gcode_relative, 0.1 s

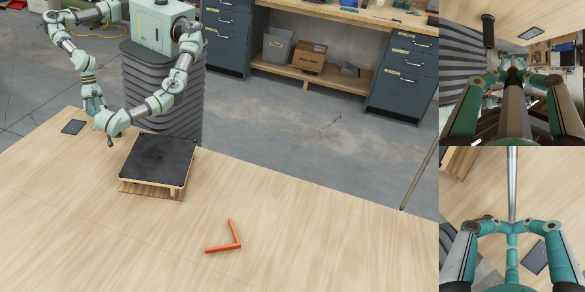R 479 35 133, 16 37 -92, 57 -79 -22, 0, tips 0 -8 133, 7 4 133, -6 4 133. L 539 160 205, -39 -78 -49, 89 -19 -41, 22, tips 0 18 145, 12 -8 147, -20 -13 146. Base. Camera 1358 1321 1162, -65 -45 -61, -61 79 8

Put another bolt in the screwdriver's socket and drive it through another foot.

T1 G91 G1 X-0.2 Y-0.1 Z-0.4
T1 M100 (thumb) 0.0 -0.3 0.9
T2 G91 G1 X0.0 Y0.0 Z0.0 A0.0 B0.0 C0.0 S6.8
